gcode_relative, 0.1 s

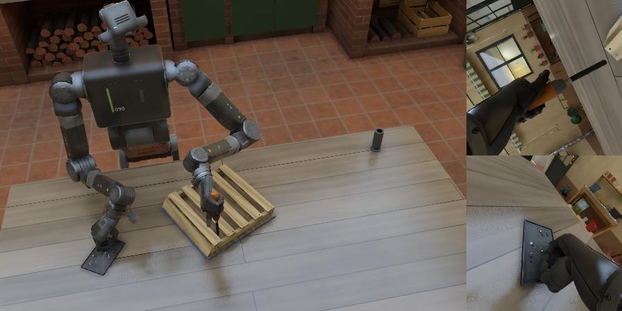R 417 -159 -1, 2 -4 -100, 51 -86 5, 0, tips 18 39 106, 19 52 108, 7 44 67, -10 41 60, -21 41 54. L 540 283 226, 58 76 -30, -78 62 7, 0, tips 64 -96 78, 21 -31 77, 6 -28 64, -11 -28 60, -28 -41 71. Base. Camera 1534 163 1415, -72 10 -68, 18 98 -4

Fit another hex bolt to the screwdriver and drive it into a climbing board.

T1 G91 G1 X1.0 Y-0.2 Z2.0
